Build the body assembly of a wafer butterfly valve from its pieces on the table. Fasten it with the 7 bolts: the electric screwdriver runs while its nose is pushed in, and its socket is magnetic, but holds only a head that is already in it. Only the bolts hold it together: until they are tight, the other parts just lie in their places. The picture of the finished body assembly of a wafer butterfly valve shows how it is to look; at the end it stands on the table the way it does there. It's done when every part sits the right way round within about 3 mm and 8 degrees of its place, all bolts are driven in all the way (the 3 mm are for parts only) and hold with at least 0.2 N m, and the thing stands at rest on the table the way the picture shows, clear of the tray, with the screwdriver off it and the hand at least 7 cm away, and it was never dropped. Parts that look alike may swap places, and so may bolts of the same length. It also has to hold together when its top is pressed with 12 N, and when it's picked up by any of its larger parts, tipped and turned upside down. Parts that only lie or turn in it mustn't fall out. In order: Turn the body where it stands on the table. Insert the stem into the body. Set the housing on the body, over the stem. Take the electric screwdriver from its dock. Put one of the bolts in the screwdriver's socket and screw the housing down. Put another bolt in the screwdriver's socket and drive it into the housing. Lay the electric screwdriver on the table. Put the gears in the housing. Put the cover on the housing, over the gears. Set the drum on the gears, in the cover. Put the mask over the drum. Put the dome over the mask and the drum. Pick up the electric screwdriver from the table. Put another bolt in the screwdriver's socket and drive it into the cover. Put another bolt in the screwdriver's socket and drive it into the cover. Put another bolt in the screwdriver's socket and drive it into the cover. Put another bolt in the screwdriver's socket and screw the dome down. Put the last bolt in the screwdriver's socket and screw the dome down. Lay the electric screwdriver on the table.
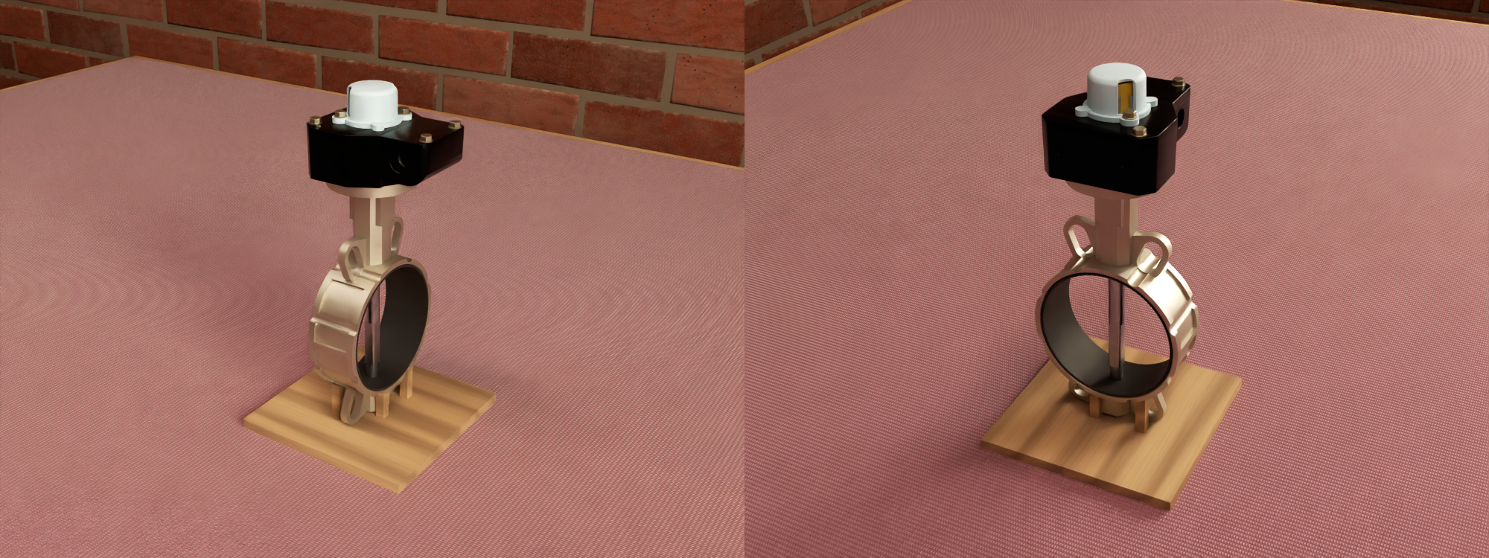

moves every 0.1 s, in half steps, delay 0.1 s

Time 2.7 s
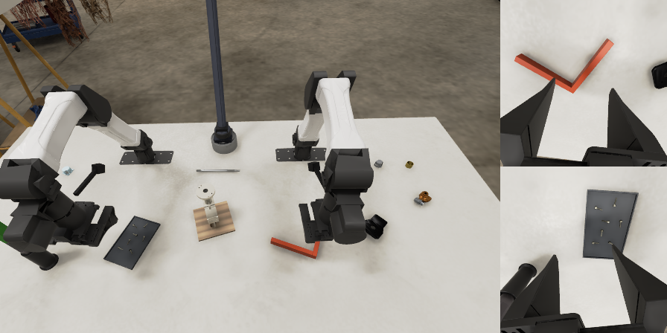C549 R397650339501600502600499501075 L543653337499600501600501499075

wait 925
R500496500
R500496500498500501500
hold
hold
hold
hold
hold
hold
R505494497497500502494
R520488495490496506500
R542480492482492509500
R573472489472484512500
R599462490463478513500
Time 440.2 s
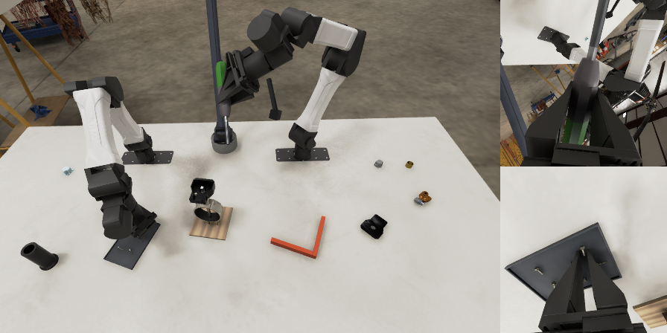C549 R410674346503600492550505586011 L480593390414550506453425453030

R501502502502500499504
R501502502502500499504
R501502502502500499504
hold
hold
hold
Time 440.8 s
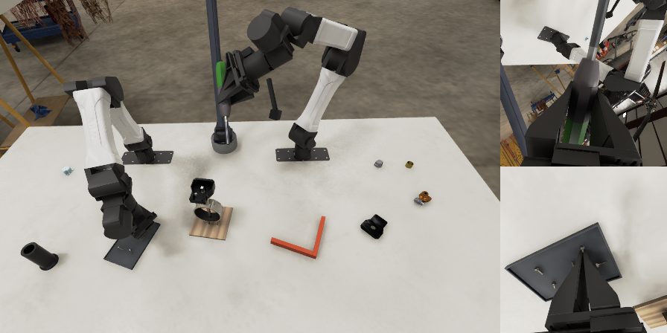C549 R410674346503600492550505586002 L480593390414550506453425453030

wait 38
R501498502500500500500
R500476500
R502450499497500499500
R512430497496504493500
R530412491493510488500
R547402481488520479500
R560404476484528473500
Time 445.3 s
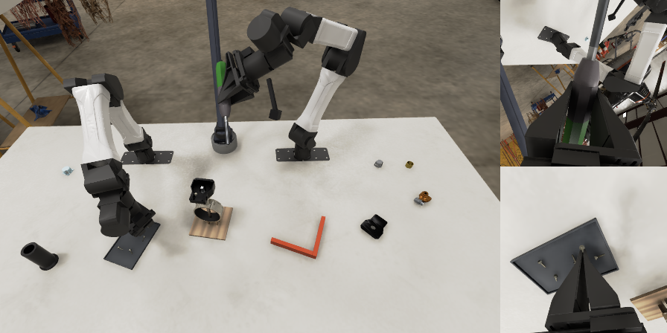C549 R410669346504600492551505586002 L480593391414550506453425453030

R565418473484530470500
R564432474486528469500
R561444473486526469500
R560448469486524469500
R568460469490526468500
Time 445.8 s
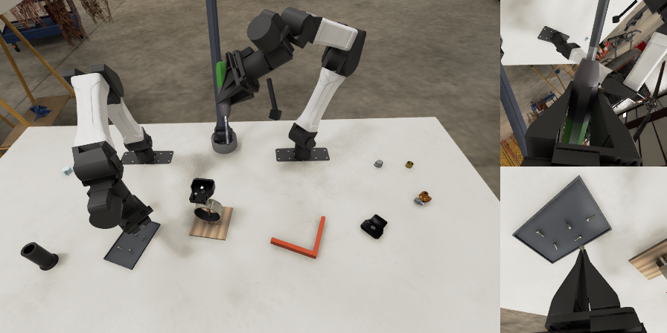C549 R418659341514597483563504578002 L480593391414550506453425453030

R580466466496530465500
R593460461496532458500
R602454460497534453500
R606450460500534449500
R608446463503532447500
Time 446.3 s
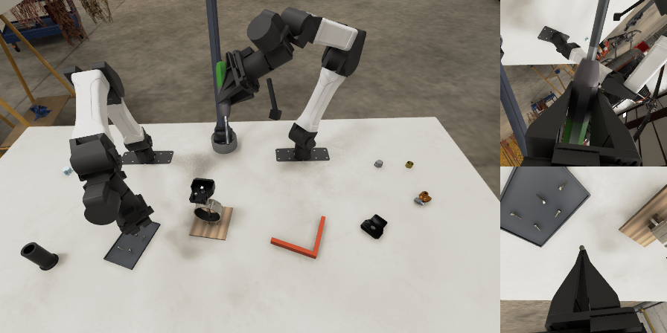C549 R429652336529593476575493566002 L480593391414550506453425453030

R612438466506532443500
R614432469507528442500
R614428476512526442500
R615426482516522441500
R615422490519520442500
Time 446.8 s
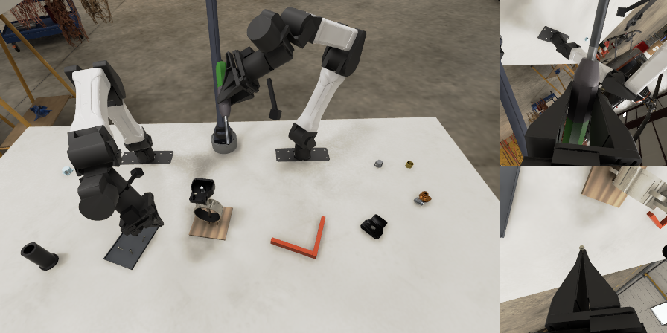C549 R444642331549582471580471553002 L480593391414550506453425453030

R615420497523516442500
R614422507528512441500
R611422515532508444500
R606428525537506445500
R599432534542502449500
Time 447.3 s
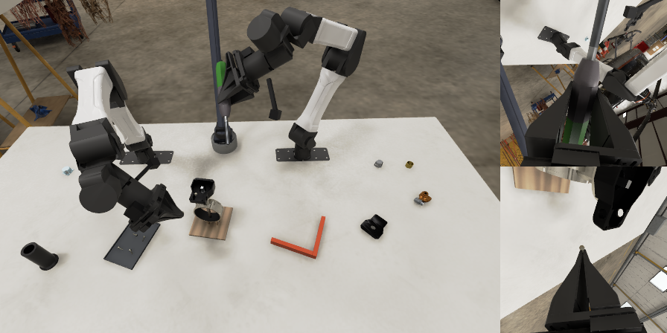C549 R460629332569568475572443541002 L480593391414550506453425453030

R593438542547500453500
R586442546550498459500
R574452546548496467500
R560464546546496475500
R547474544544496481500
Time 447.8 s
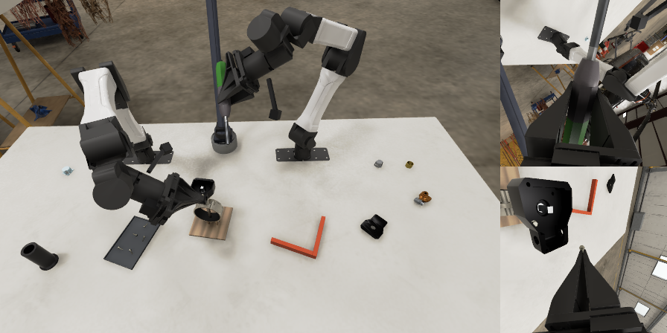C549 R473621339582556488557422525002 L480593391414550506453425453030

R538482545545496485500
R538482547548494487500
R542482552553494487500
R543486553554494489500
R539492554553494492500
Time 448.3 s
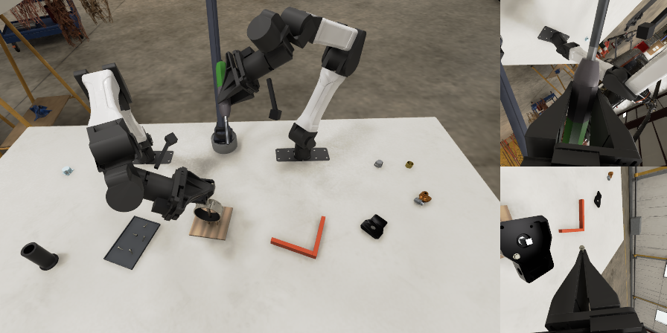C549 R478618345586551501551414508002 L480593391414550506453425453030

R530500550550494494500
R523506547549496496500
R525506550555494498500
R528500558559494497500
R526482571559492497500
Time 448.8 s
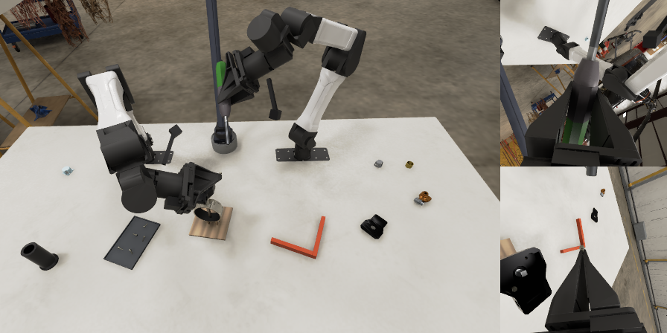C549 R483616351588546512547412491002 L480593391414550506453425453030

R522460580555492495500
R517454576545492494500
R514456566534494491500
R507456559524496493500
R500454554515496494500
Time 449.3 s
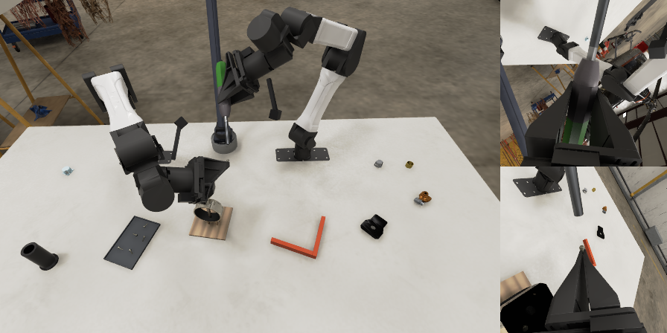C549 R487613361588540526547416471002 L480593391414550506453425453030

R497454546
R496458540
R495468535
hold
R499486517502498496500
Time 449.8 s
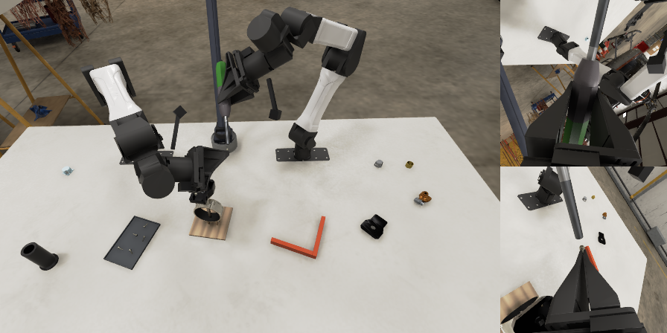C549 R486609366588539527546417468002 L480593391414550506453425453030

R499496505502500499500
R499498503
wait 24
L489450497
hold
hold
hold
hold
hold
hold
hold
hold
hold
hold
hold
hold
hold
R501496506501498497500
R505494513504496495500
R506496522506492494500
R502498527507490496500
R501496530
R502484527501490495500
R503476521499492494500
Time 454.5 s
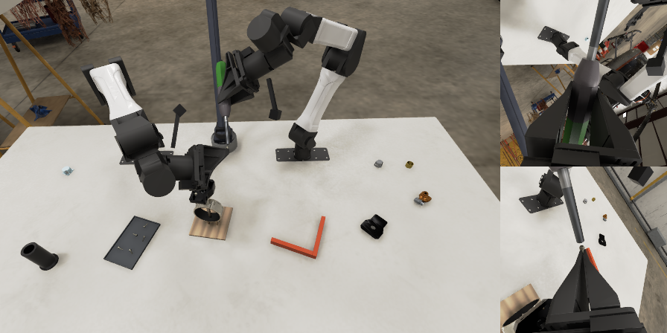C549 R487609367588538529546417468002 L480593391414550506453425453030

R501476521499492494500
R501474521500492493500
R499472522500492493500
R499472522500492493500
R501472521
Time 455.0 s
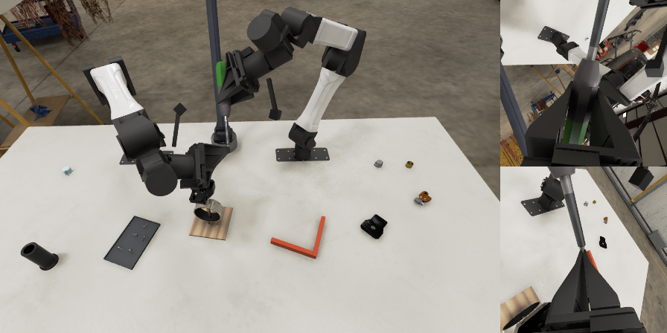C549 R487608368588537530546417468002 L480593391414550506453425453030

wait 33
L489452497485504518500
hold
hold
hold
hold
hold
R500480516501494495500 L491454493484502516500
R501486513502496496500 L493458488486500515500
R502482515501496495500 L492462484485498514500
R503476517503494493500 L495466480486496511500
R505470520502492492500
R510464524501492490500 L495466480
R506466526499494491500 L495466480486496511500
R504472530497498495500
R503474528496502498500
R503474528496506500500 L493466481486496511500
R502474527492508502500
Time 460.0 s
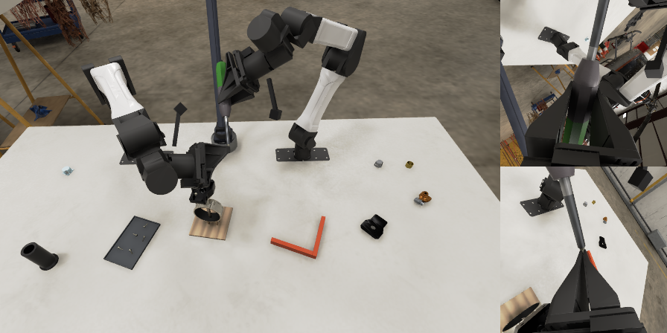C549 R487608368588537529546417467002 L480593390414551505453426453030

R501472525492510502500
R499470526491508501500
R498468527493506500500
R499468529493504497500
R498466532497500495500
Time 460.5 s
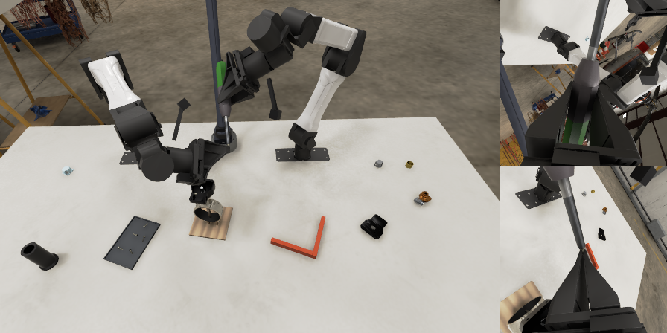C549 R487608368588542521547418468002 L480593390414551506453426453030

R498464536499496491500 L495468475485494509500
R500460542501490490500 L495472473485492509500
R499458545503488489500 L498476469485490506500
R498456548 L498478466485488506500
R498456548504486488500 L495478464485486509500
L494478462485482514500
L494476462485480518500
L494476462485476521500
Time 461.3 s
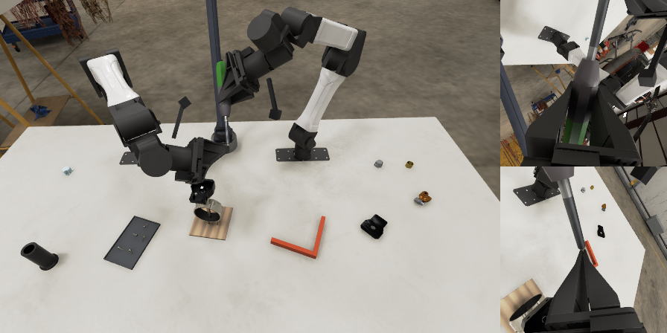C549 R487607368589543518546418468002 L480593390414551505453425452030

L494474462485474525500
L494474462486472527500
L494472462487472529500
L495470464488470531500
L496470463489468532500
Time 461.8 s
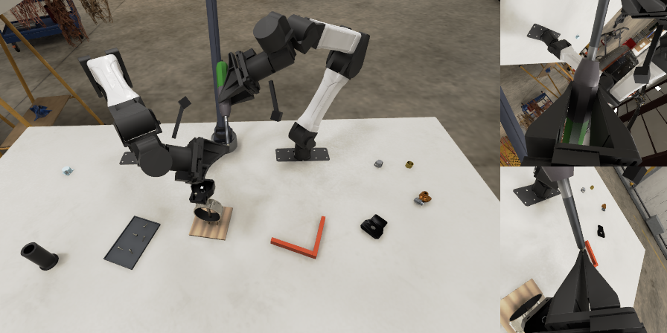C549 R487607368589543518546418468002 L480593390409542499463421451030

L496470463490468534500
L499470463490468534500
L500468465490468534500
L501468467491468536500
R498456548 L503468466493468535500
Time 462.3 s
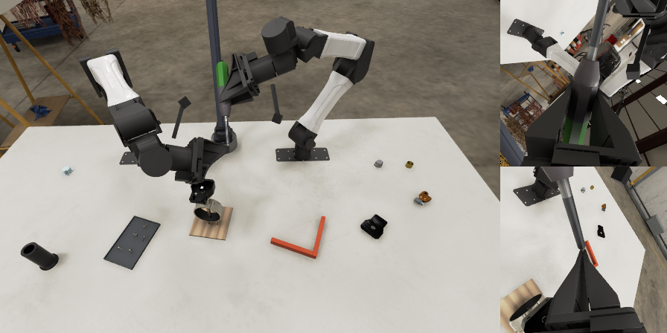C549 R487607368589543518546418468002 L480593390405530491478417449030

L504468467493468535500
L505470469494470534500
L507470468495470531500
L508470470496472528500
R499462540501490490500 L506464475495478526500
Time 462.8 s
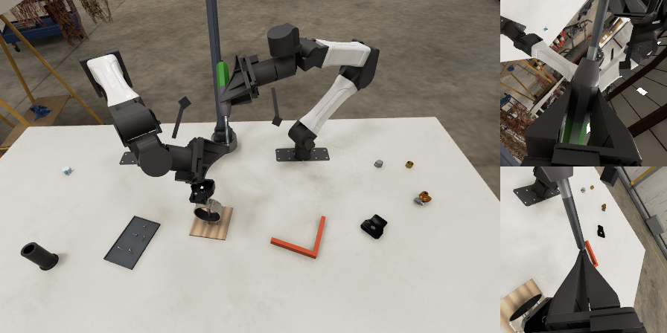C549 R487607368589543518546418468002 L480592390403519484492414449030

R498470532500492493500 L504458484492484526500
R498476524499496494500 L503450489489490525500
R499482517496498498500 L501442495489494525500
R500484516 L501440495489496525500
L501440495
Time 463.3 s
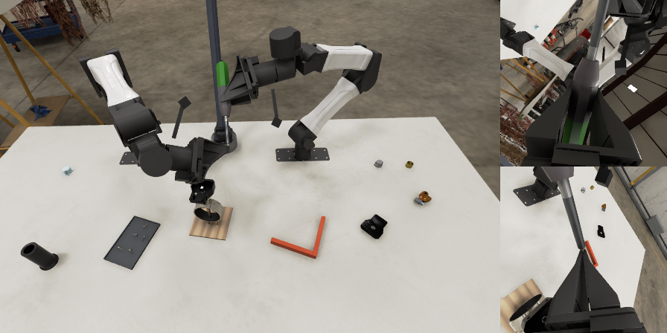C549 R487607368588543518547418468002 L480592390403512480500414449030

hold
R500482516
hold
hold
hold
hold
hold
hold
hold
hold
hold
hold
hold
hold
hold
R500482516
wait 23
R501478521501494495500 L504446491488494519500
R500474523504492491500 L508452486489492516500
R499468529506490490500 L508460481489488513500
R499464533507486489500 L508466479490488511500
R499462538 L509470476492486510500
R499458540506484487500 L511472475492484510500
L510474473494482513500
L510476473494480517500
L510474473494476522500
L511474475495474526500
L511472472496472528500
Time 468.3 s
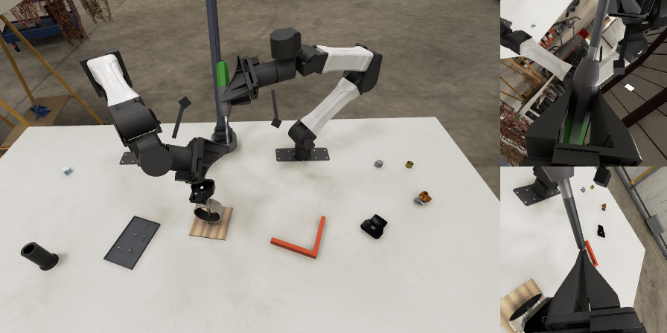C549 R487607368589543518546418468002 L480592390403510478503414449030

L513472471496470533500
L514470473497470534500
L517470474498468536500
L517470474499468538500
L520468474500468539500
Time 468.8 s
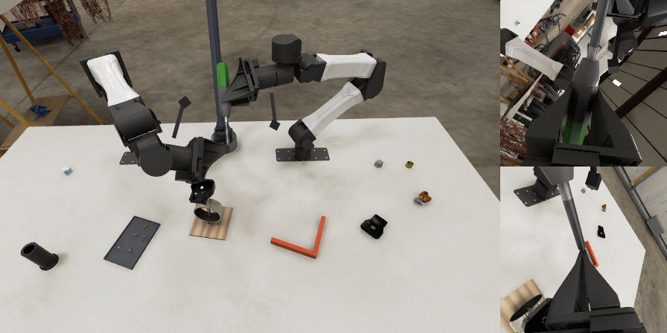C549 R487607368589543518546418468002 L480592390404499471516415450030

L522470475500468539500
L523470477500468539500
L525470476500468539500
L527470475499468538500
R499460538506486487504 L530470475501470537500
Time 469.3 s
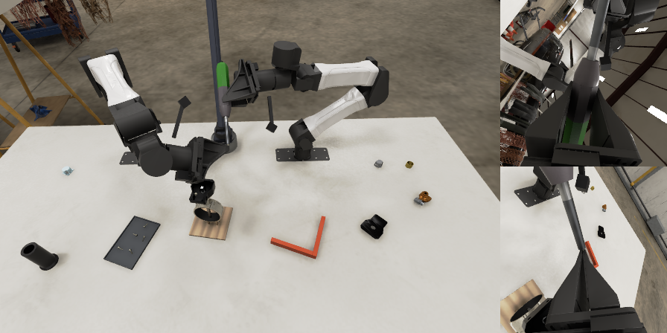C549 R487607368589543519547418468001 L481592390408488464530417453030

L528472476500470535500
L526478477501472532500
R498462536 L523482477500474528500
R499468529504488491500 L519478482501480525500
R499474522503492493500 L518470487500486523500
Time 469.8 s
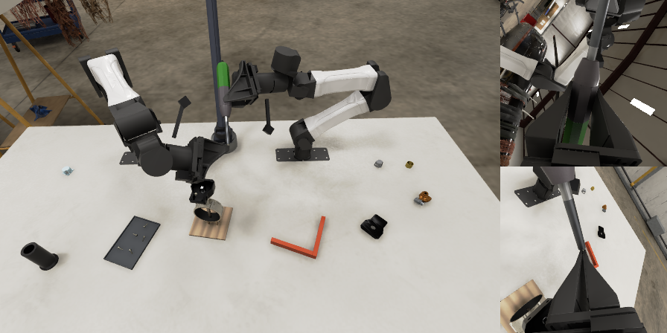C549 R487607369588543519547418468001 L481592389413476457544422455030

R500482512501496495500 L516460492497490523500
R501488506501498497500 L517454497497494523500
R500488504 L515454498497496523500
hold
L515456498496496521500
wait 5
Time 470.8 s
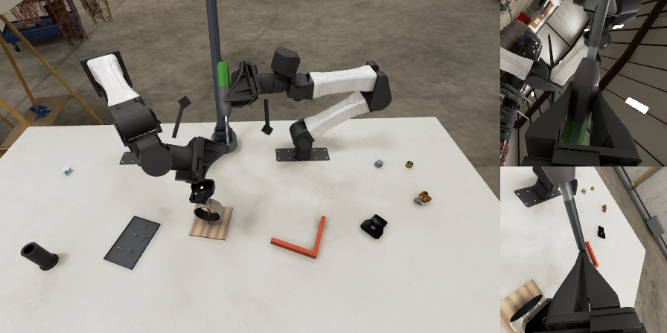C549 R487607368588543519547418468002 L481591389415474455547424456030

hold
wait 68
R501488506500498496515
R502490503499498498512
R501494502499500498500
R500494500
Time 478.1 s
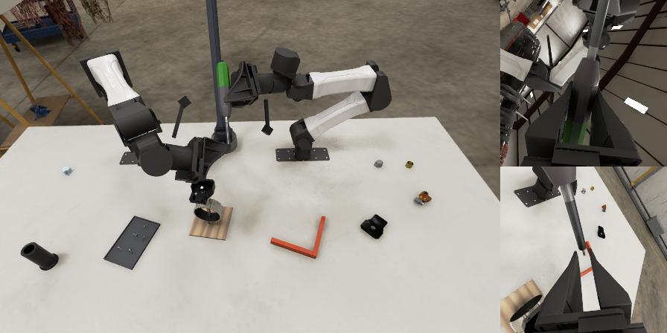C549 R487607368588543519547418468015 L481591389415473454547424456030

hold
R493498488
R482500474
R472504461502498499500
R465508449500498500500
R466512448
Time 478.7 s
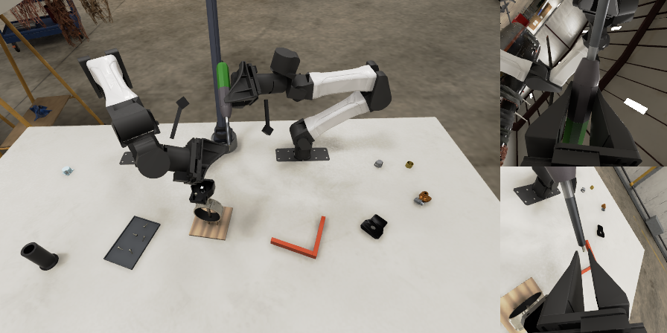C549 R485607366589543517546417468014 L482591389415474454548424456030

R471514459
R479512473504496500500
R486506480
R492502486
R494498490503496498500
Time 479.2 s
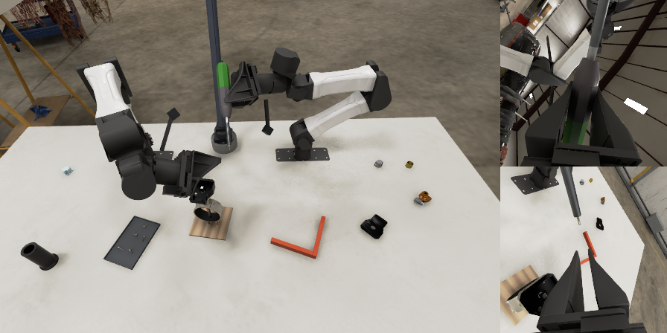C549 R481610358588544517547418468014 L482591389415474454548424456030

hold
hold
hold
R497498495
hold
hold
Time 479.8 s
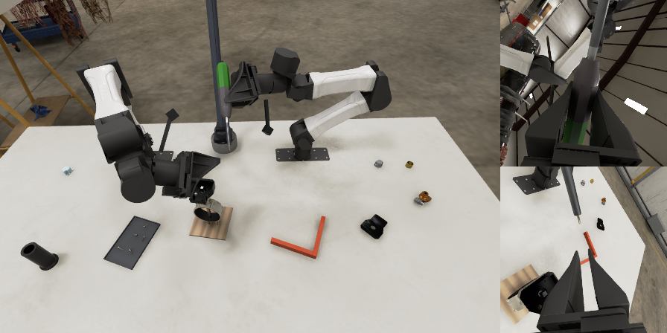C549 R480610358588545518548418468014 L482591389415474454548424456030

hold
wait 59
R498502485495498496495 L515448502
R496508470484500496500 L518440503495500524500
R490512460472496491497 L519434505495502524500
R482514450461494489500
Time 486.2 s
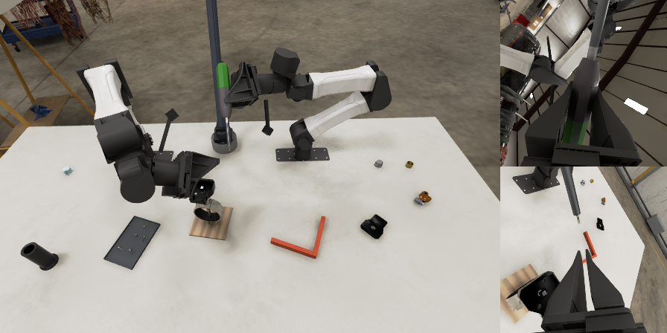C549 R480610358588545518548418469007 L482592389415474454547424456030

R475518443451490485500
R469524437445486486500
R468528438441484486500
R470530441437482489500
R471538452443482490500 L513430499498502524500
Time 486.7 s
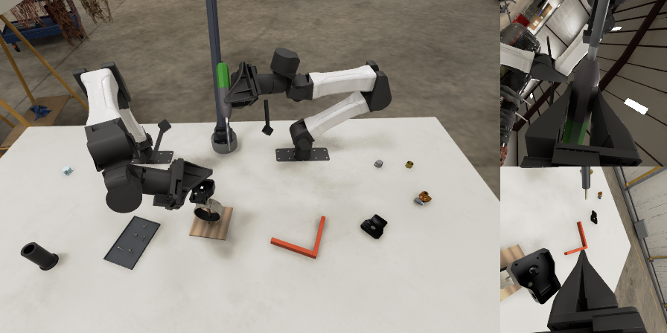C549 R476613352589544512546412485000 L482592389415474454548424456030

R473548463451482492500 L504424488504500523500
R478554471461484493500 L490418468512498521500
R484558477 L471414443522492517500
R491558485 L456412419529488518500
R496552489 L440422403536488513500
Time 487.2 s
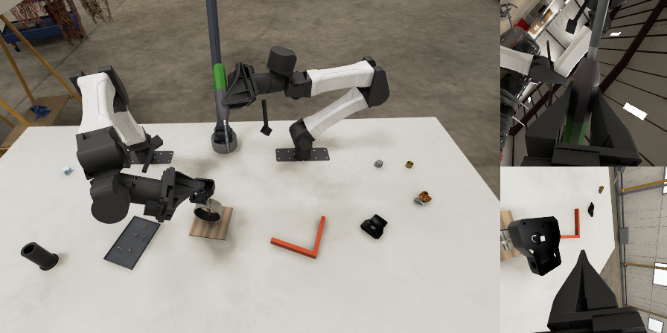C549 R471619345590544506543411515000 L480591385416478450548425454030

R498542492 L433434391540490513500
R499532494 L436440385544490516500
R498518497498498497500 L448438386546492522500
R500500500496498498500 L464432396547496528500
R501490502 L477422411547498532500
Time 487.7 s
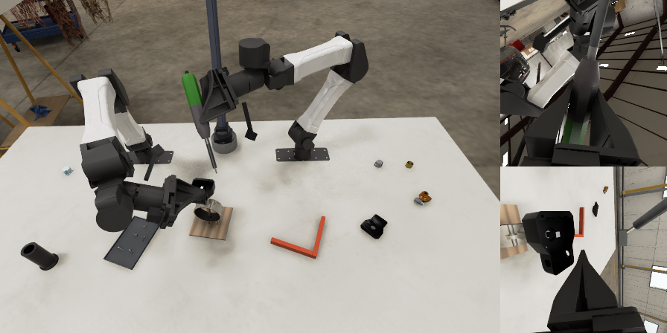C549 R471624345589544507543411518000 L468588363423496436551435443030

L488414433546502538500
R501490502496498498500 L493412453547508540500
L494418474545512541500
L493434488546516538500
L489450502547518532500
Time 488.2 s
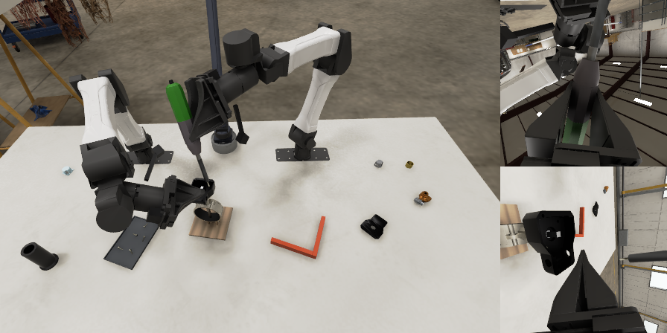C549 R471624345589544507543411518000 L467584348426509433559460430030

L486466511547518528500
L483474515545518524500
L483476515539516523500
L484474512529514522500
L489466509516510523500
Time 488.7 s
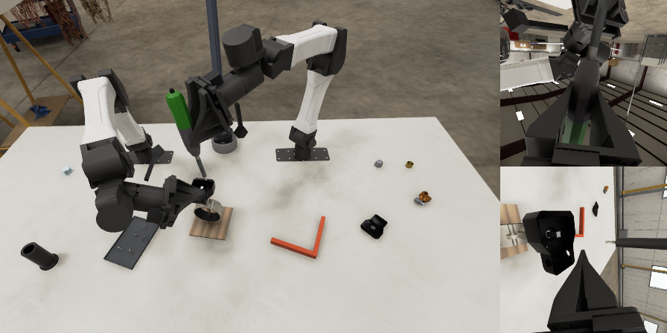C549 R471624345589544507543411518000 L466587347422522442557488419030

L491454508499508526500
L494448506
L496452505
L499456503
L501446502483502522500
